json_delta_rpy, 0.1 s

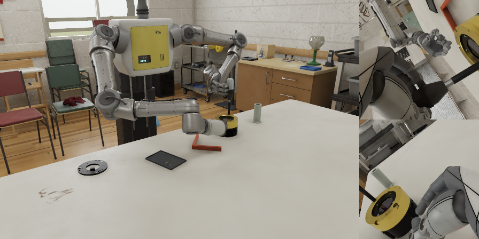R 535 95 85, -73 54 -43, 63 77 -10, 0, tips 18 39 122, 19 62 124, 7 47 80, -11 43 71. L 438 262 208, 98 18 -13, -17 98 4, 28, tips 15 -29 134, 26 -73 135, 6 -73 135, -11 -72 131. Base. Camera 1480 -739 583, -78 52 -35, 56 83 -2

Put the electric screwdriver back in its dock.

{"left": {"position": {"x": 0.2, "y": -0.4, "z": 4.8}, "grip": 0.12}}
